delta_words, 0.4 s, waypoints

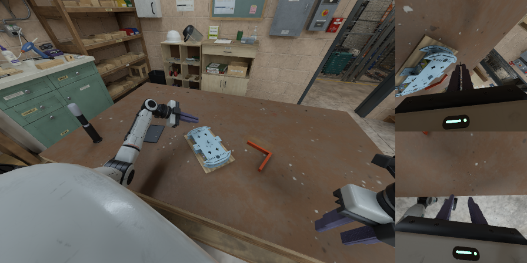R 344 414 71, 0 100 0, 88 0 -47, 44. L -10 458 586, 80 52 30, -5 -45 89, 6. Base. Head 33 43. Camera 557, 0 68 73, 100 0 0

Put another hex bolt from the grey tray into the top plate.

R right 0 L right 45 down 1 near 4 tipnear 16 ccw 10 tipright 17 close 6 B500500500
